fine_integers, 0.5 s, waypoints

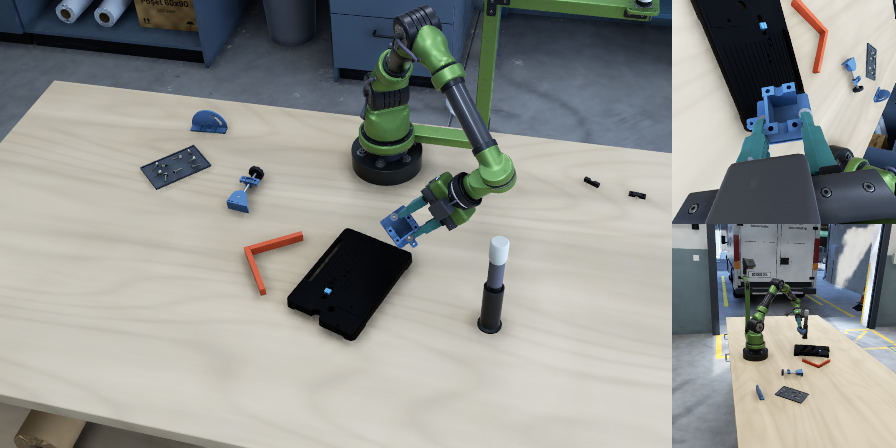R 340 128 153, -2 -70 -71, -33 -67 67, 37. Camera 1487 334 1287, -68 -22 -70, -26 97 -5
34006,12782,15271,23317,-4001,1414,3748

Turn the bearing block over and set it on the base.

40295,9075,15376,20688,-10965,3477,2745
